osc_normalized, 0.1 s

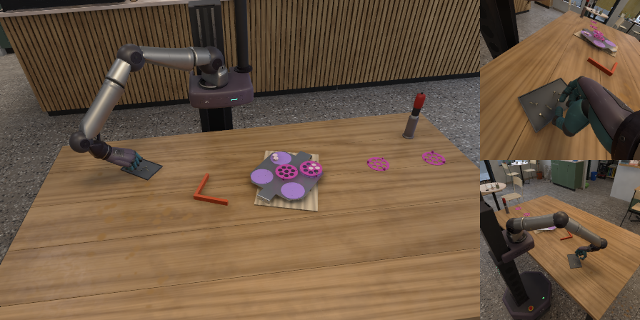R 372 -356 39, -35 0 -94, 1 100 0, 3, tips 18 34 106, 18 61 108, 6 43 74, -10 40 66, -21 39 60. Base. Camera 1452 13 877, -78 5 -62, 10 99 -4

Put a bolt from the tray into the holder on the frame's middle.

[-0.032, 0.000, -0.043, 0.000, 0.000, 0.000, 0.93, 0.000, 0.000, 0.000, 0.000, 0.000, 0.000, 0.000, 0.000, 0.000, 0.000, 0.000, 0.000, 0.000, 0.000, 0.000, 0.000, 0.000, 0.000]
